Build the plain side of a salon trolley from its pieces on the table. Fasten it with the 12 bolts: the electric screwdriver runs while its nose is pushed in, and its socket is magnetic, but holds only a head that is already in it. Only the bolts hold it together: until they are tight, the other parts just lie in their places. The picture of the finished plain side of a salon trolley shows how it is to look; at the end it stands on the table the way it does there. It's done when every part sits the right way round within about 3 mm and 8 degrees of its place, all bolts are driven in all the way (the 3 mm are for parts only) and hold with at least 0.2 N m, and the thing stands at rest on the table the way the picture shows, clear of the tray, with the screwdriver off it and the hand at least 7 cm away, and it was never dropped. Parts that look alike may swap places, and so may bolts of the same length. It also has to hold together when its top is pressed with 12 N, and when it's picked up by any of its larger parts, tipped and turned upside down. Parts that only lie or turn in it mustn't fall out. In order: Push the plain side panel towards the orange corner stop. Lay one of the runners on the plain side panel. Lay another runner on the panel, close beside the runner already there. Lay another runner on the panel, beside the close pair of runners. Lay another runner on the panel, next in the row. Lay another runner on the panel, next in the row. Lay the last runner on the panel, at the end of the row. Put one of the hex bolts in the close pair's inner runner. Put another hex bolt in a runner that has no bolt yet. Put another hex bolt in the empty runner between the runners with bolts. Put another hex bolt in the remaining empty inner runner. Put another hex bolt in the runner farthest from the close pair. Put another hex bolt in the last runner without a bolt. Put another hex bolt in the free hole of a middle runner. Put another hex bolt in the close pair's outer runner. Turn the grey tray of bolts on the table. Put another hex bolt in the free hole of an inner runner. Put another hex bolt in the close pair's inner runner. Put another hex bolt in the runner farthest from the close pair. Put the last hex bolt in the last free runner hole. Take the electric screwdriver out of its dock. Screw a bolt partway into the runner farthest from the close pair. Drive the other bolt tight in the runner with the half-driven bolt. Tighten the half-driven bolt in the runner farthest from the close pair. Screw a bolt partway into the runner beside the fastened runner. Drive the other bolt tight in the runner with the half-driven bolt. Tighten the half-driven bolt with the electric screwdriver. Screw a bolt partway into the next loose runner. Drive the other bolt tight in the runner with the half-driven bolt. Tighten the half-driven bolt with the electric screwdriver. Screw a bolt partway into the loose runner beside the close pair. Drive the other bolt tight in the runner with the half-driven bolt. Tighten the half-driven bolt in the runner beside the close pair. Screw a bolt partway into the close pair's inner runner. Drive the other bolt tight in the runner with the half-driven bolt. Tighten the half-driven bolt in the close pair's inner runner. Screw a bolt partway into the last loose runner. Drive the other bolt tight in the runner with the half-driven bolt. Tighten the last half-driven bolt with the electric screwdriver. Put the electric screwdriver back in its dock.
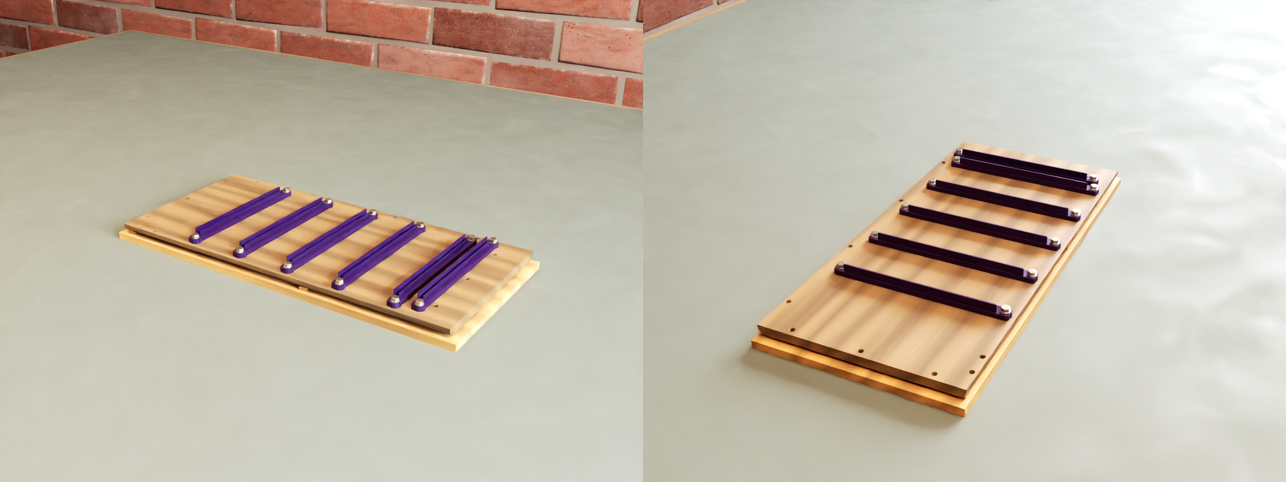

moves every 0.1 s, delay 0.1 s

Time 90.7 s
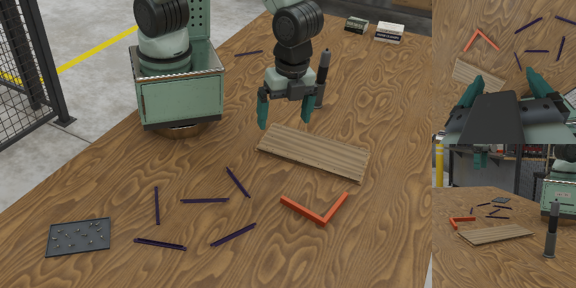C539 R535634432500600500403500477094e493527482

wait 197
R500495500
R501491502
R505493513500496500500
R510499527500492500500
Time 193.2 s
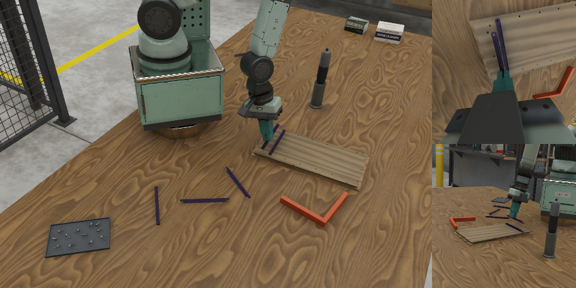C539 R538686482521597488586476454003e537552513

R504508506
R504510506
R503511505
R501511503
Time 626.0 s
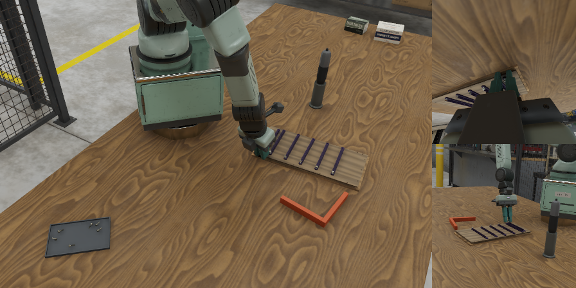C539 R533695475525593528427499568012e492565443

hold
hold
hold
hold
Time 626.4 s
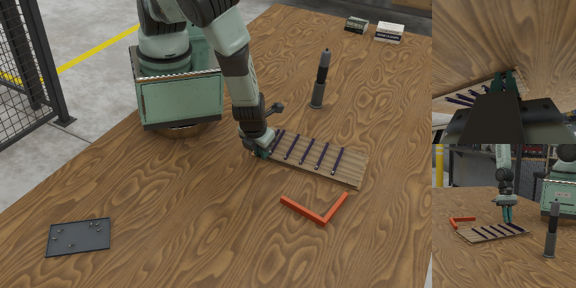C539 R533695475525593528427499568012e493565443

hold
hold
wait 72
R500499499
R500494499
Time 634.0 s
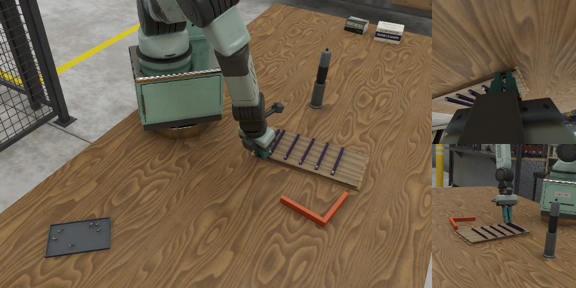C539 R533695475525593528427499568012e493565443

R498488497500501501500
R492486487501505502500
R485487476503510503500
R478489465504514504500
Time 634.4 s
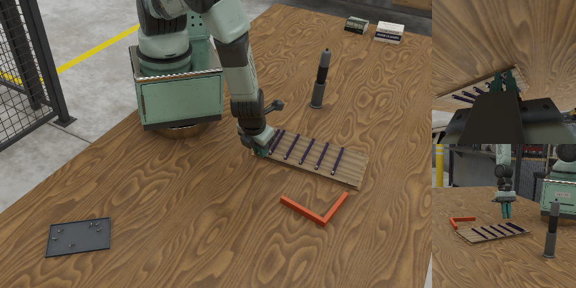C539 R531690471525593528431497572012e493559446

R473492460504516505500
R469494457504517505500
R467495458504516505500
R466496460504515507500
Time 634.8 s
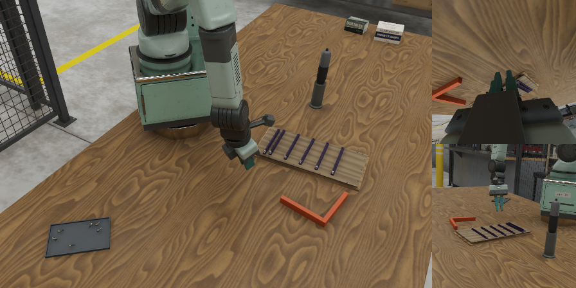C539 R517686451525593527453487587012e488552449

R464497461503514509500
R462498462502514510500
R459499462502514511500
R458499465502513511500
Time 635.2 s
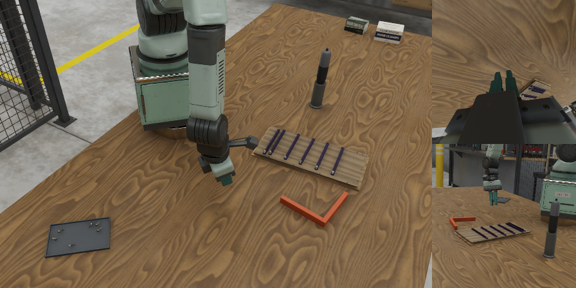C539 R502685437519594527472479594012e489553449

R456499466501512511500
R455500469500512511500
R453500470500512512500
R452500473500511512500
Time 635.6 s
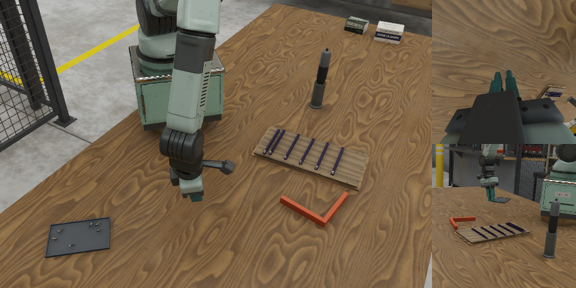C539 R483685422509596526494475597012e490557446

R452500475499511511500
R449500477498511511500
R448500479498511511500
R449501481498510511500
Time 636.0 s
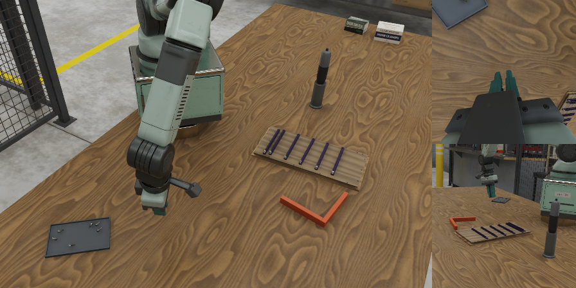C539 R461685412497597524515476596012e488562442

R448502483498509511500
R446502485498509511500
R447501488497509511500
R444502491497510511500
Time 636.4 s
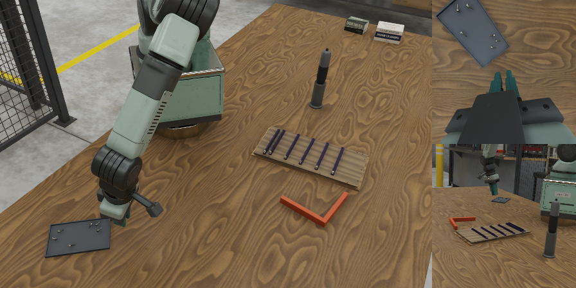C539 R438685405485596523531482593012e483570437

R445503493496509511500
R445503494496508511500
R446503496496508511500
R452504499497506509500
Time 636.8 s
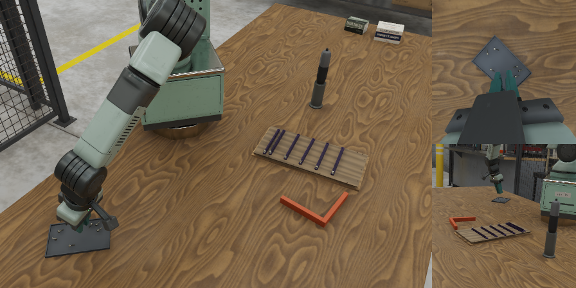C539 R414686402472594522546493589012e477577433

R460505500498503507500
R473505500499501504500
R486504500499500502500
R494502500
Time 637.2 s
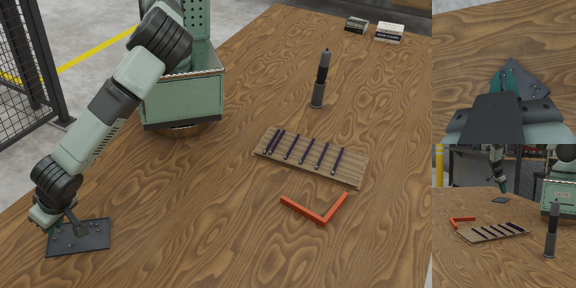C539 R400688402466592521550499586012e470584430

hold
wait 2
Re495496501
hold
hold
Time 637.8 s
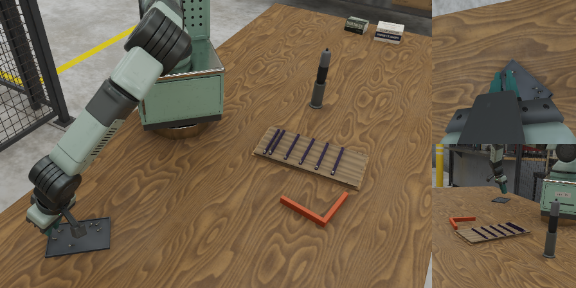C539 R399689402465591520550500587012e468583430

R500500500
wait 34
R500500500500500501500
R500500500501500503500
R500501500503500505500
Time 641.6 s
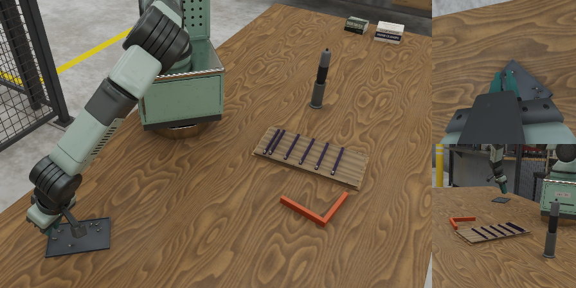C539 R399689402464591520550500587012e468583430

R500502500505499509500
R499503501507498512500
R500503501508498514500
R500503500508498516500
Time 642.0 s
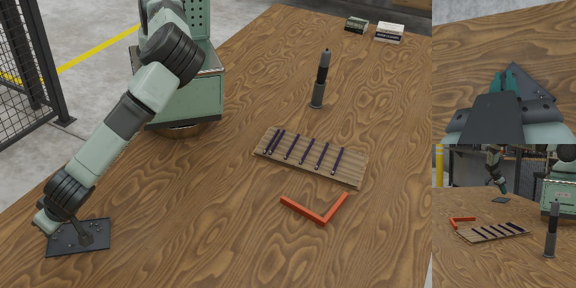C539 R399690403449581528548500588012e479595430

R500504499508498516500
R500506499508498515500
R500509500508498514500
R501511500506498512500
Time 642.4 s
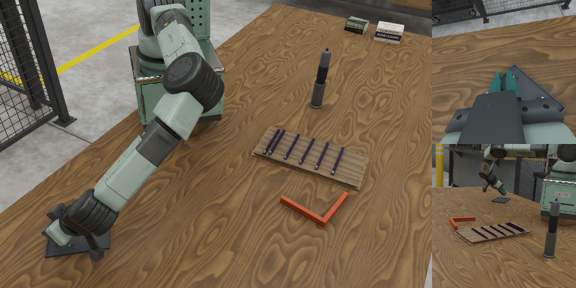C539 R399691402433566534546500589012e486607431

R501511500
R500509500501500502500
hold
R500501500500500500488
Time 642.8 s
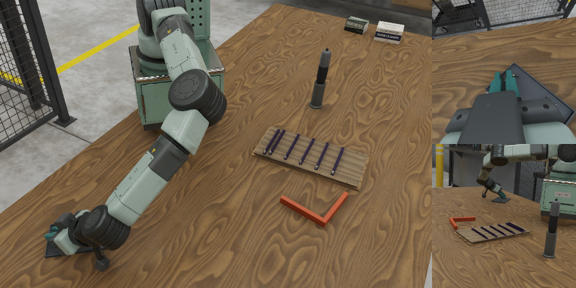C539 R399696402428559537545500589012e488618432

hold
hold
hold
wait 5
Re497496498
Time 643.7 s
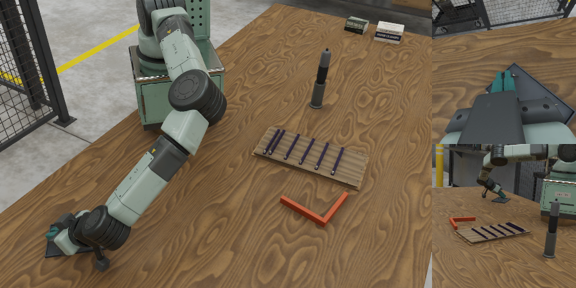C539 R399696402428559536545500589006e488618432

hold
hold
hold
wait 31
R500496500
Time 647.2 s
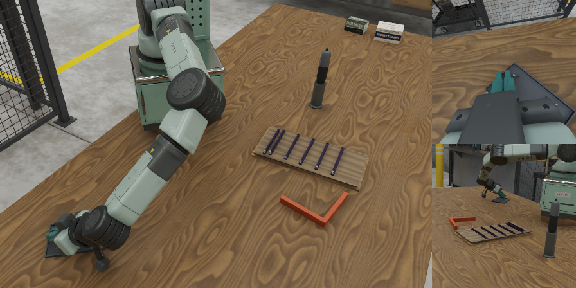C539 R399696402428559536545500589006e487617432

R502491500
R513488500503496497500
R527488500507492494500
R540491500512487491500
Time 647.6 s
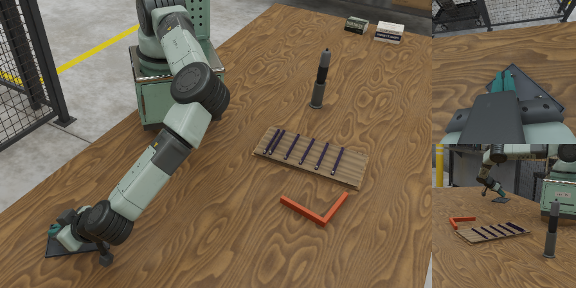C539 R403692402428560535541496591006e489613432

R547492502515483488500
R552493503517480486500
R552495505517480487500
R552496506516480488500
